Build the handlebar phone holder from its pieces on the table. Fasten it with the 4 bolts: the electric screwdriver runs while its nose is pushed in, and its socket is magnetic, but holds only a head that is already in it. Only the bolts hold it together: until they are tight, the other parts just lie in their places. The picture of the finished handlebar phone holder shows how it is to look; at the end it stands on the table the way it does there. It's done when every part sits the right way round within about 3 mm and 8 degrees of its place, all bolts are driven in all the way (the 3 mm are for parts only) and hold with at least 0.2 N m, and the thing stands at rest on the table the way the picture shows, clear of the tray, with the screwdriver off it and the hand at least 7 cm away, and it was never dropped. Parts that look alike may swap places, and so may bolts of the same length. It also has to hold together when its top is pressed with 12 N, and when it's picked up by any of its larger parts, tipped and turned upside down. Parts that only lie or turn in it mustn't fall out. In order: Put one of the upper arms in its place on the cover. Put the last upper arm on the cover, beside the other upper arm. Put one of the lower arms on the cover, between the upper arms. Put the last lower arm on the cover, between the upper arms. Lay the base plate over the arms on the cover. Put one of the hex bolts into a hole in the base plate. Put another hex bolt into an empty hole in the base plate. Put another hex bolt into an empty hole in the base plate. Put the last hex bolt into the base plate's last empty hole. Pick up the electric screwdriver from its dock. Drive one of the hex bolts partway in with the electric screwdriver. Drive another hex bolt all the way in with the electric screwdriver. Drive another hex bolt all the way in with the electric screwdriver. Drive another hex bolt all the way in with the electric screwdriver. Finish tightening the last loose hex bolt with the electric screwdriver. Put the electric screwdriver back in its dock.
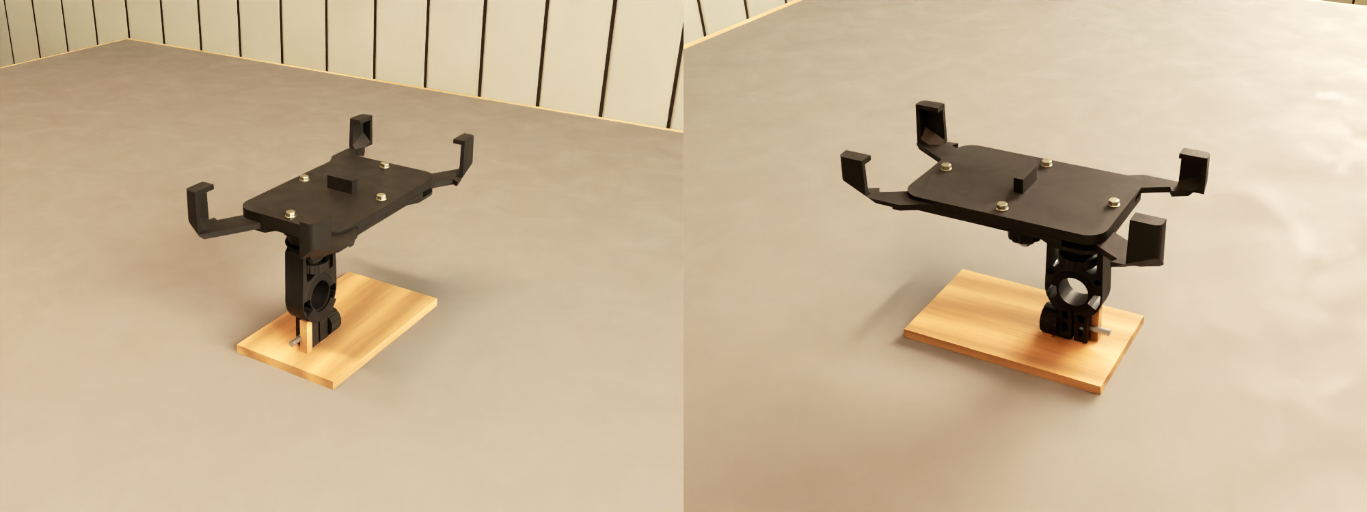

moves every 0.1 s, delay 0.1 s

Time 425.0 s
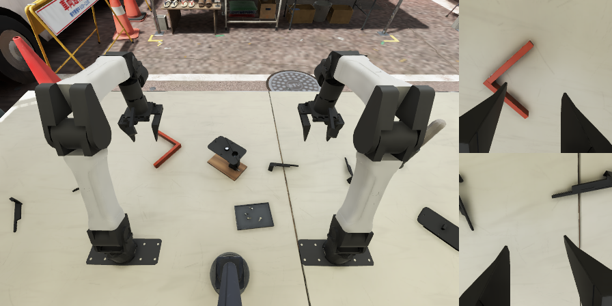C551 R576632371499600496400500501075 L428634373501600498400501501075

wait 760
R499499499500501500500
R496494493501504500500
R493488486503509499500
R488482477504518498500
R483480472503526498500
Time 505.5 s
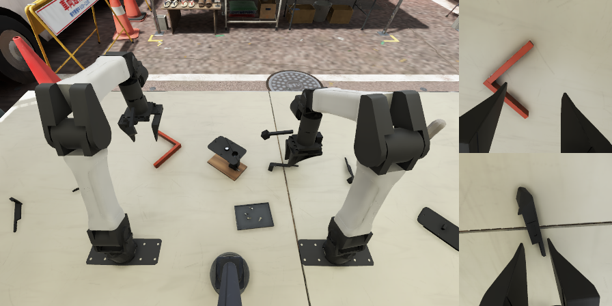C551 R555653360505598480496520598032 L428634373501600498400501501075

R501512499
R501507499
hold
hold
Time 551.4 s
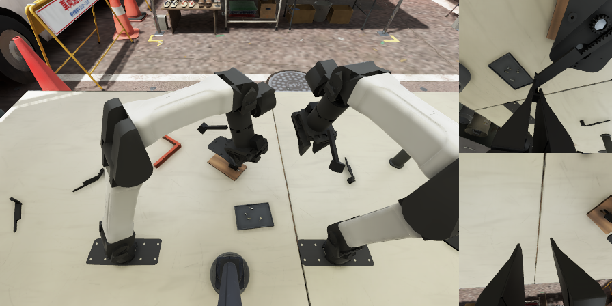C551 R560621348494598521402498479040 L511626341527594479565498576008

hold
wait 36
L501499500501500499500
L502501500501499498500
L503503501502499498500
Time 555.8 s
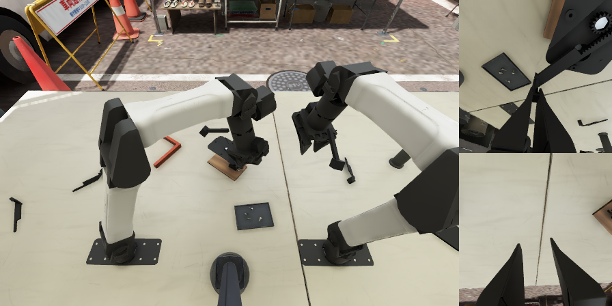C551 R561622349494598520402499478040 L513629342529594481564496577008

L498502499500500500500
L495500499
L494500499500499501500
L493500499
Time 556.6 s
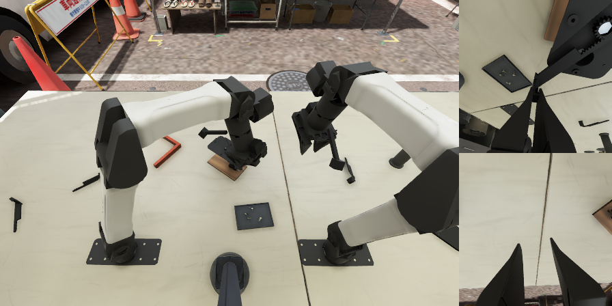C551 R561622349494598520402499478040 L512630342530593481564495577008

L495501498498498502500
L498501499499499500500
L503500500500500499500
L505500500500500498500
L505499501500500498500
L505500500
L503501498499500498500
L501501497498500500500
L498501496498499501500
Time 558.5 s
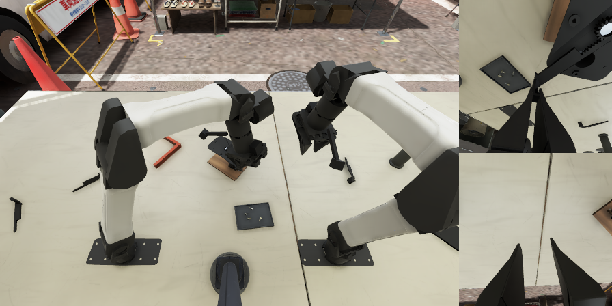C551 R561622349494598520402499478040 L512631342530594481563495577008

L496503497
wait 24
L497502498499500502500
L500500500500500500500
L501499501500500500516
L501499500500500500500
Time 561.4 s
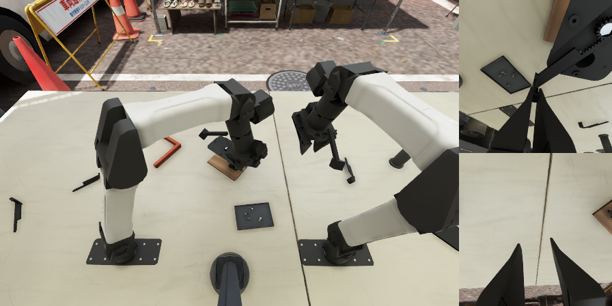C551 R561622349494598520402499478040 L512631342530594482564495577008

hold
hold
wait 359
L500499500
L500496500
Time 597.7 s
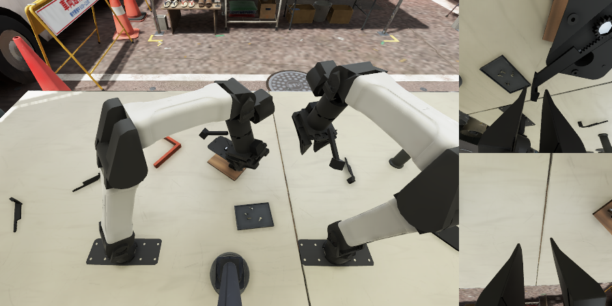C551 R561622349494598520402499478040 L512630342530594482564495577024

L499492502
L496487506500497501500
L492485512500494501500
L484489524499489502500
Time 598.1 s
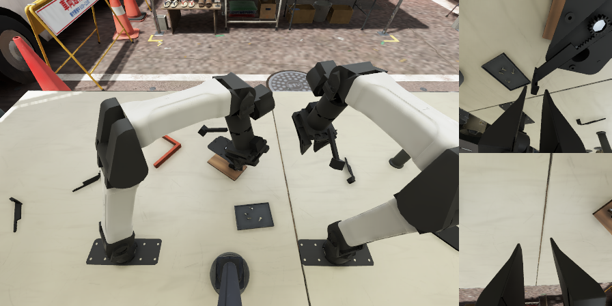C551 R561622349494598520402499478040 L511626344530594483561495579024

L476495535499483502500
L468503542499479502500
L463507543499477502503
L460509542499476503500
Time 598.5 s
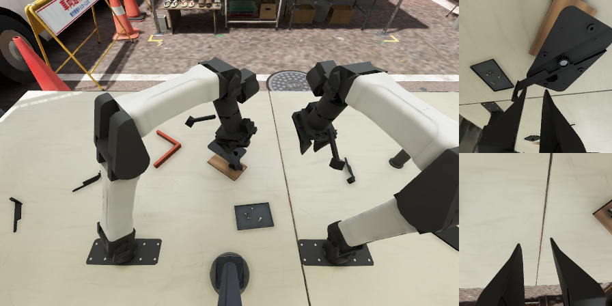C551 R561622349494598520402499478040 L500625358532594490540496592026

L457509539499476503500
L453509538498476503500
L451509537498476502500
L450509535498475502500
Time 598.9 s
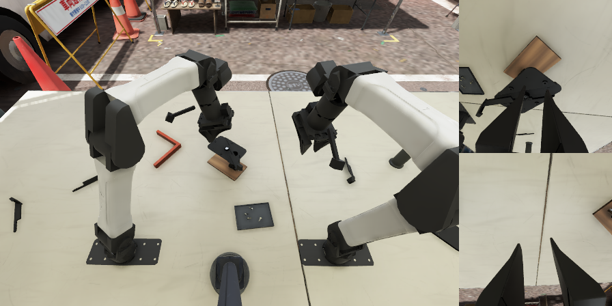C551 R561622349494598520402499478040 L483628373530595498510499599027

L449508532499475502500
L446507528499475502500
L444506525499476502500
L442506520498476502500
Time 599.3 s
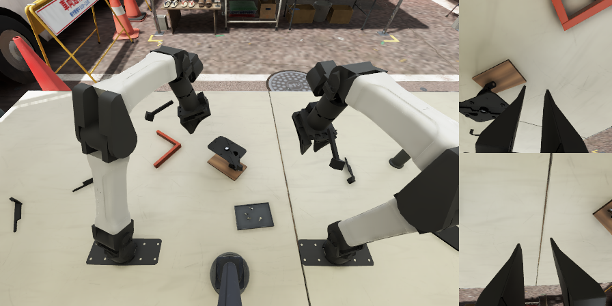C551 R561622349494598520402499478040 L466630383528596506482499598027

L442507516498475501500
L442506513498475501500
L441507510498475501500
L441506508498476501500
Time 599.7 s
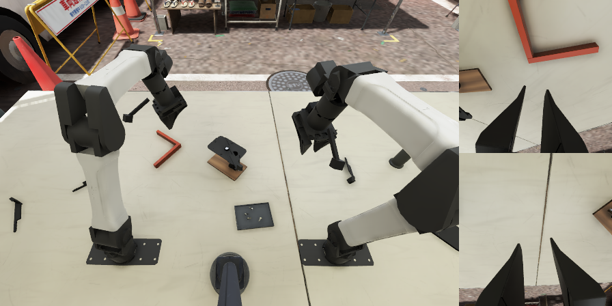C551 R561622349494598520402499478040 L441632390523596513448501585027

L441506506498476501500
L440505502498476501500
L439504498499475501500
L439505496499475501500
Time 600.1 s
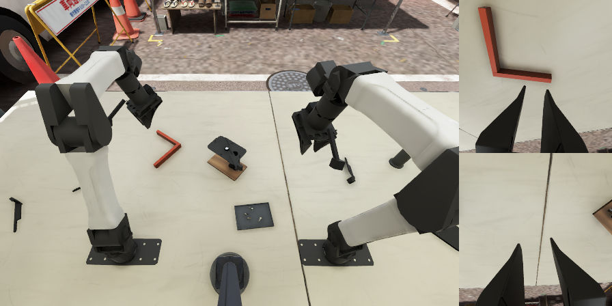C551 R561622349494598520402499478040 L422633391518597517427502568027

L441508494498475501500
L442508490498475500500
L443506487499475500500
L443504485499475500500
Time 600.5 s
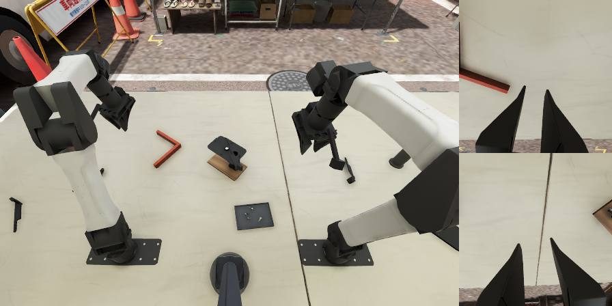C551 R561622349494598520402499478040 L396635388510597521407502537027

L444504483498475500500
L445506479498476500500
L447508475499476501500
L447509470499475501500
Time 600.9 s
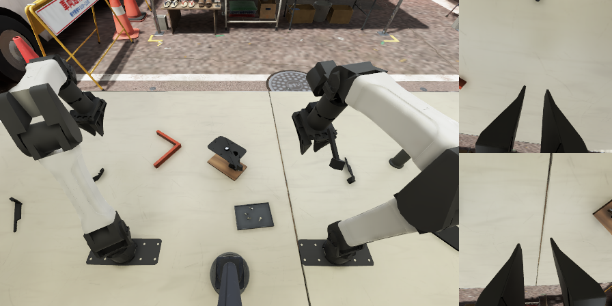C551 R561622349494598520402499478040 L378637381504598521401502511027

L450510466499475500500
L452508463499475500500
L455507461498476500500
L456504459499476500500
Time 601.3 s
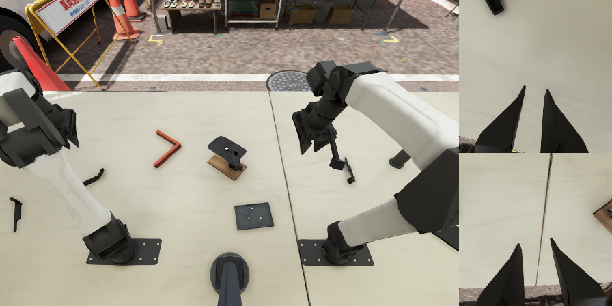C551 R561622349494598520402499478040 L359640369496598520402501478027

L457504458499475500500
L460506457499475500500
L464508457499476499500
L465508455499476500500
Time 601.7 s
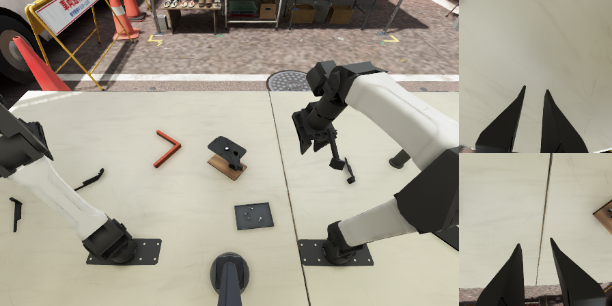C551 R561622349494598520402499478040 L343641353490598517414500449027

L467508452499475500500
L470507451499476500500
L474507453499478499500
L482508462499483499500
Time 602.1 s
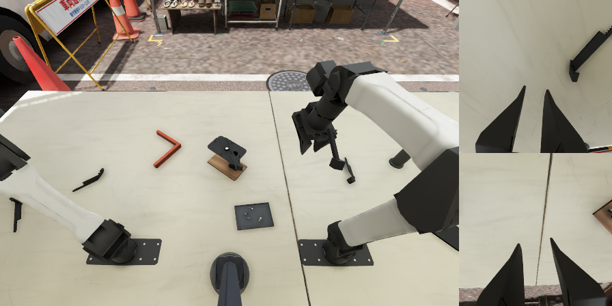C551 R561622349494598520402499478040 L329643333484598512437499423027

L487509472499488499500
L492509481500492500500
L497510488
L500509493
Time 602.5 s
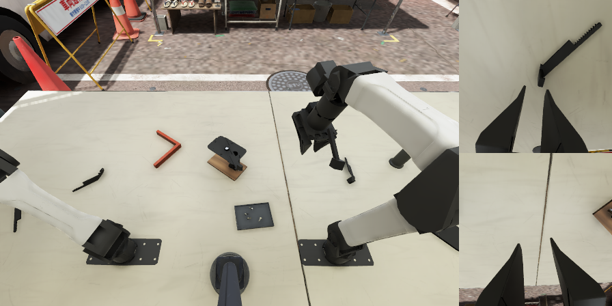C551 R561622349494598520402499478040 L326646325483598510446500416027

hold
L499501498
hold
hold
hold
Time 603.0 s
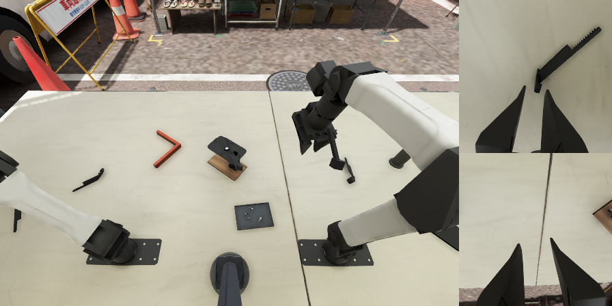C551 R561622349494598520402499478040 L326647325484598510446500416027

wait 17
L499500499
L499504499
L498509500499501501500
L497513499
L495516497500500501500
L498515500500500501500
